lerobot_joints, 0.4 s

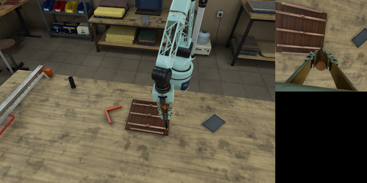R joints 62 27 114 15 40 -23, 385 -557 159, 14 9 -99, 76 63 16, 30. Torso joints 10. Base. Camera 856 -1169 1120, -56 45 -70, 63 78 0
{"j1.pos": 62.2, "j2.pos": 27.4, "j3.pos": 114.5, "j4.pos": 14.6, "j5.pos": 40.2, "j6.pos": -23.1, "grip.pos": 17, "t1.pos": 10.3, "forward.pos": 0.0, "left.pos": 0.0, "turn_left.pos": 0.0}

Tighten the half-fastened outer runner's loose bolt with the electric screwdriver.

{"j1.pos": 68.2, "j2.pos": 29.9, "j3.pos": 112.0, "j4.pos": 24.0, "j5.pos": 46.2, "j6.pos": -35.7, "grip.pos": 0, "t1.pos": 10.5, "forward.pos": 0.0, "left.pos": 0.0, "turn_left.pos": 0.0}
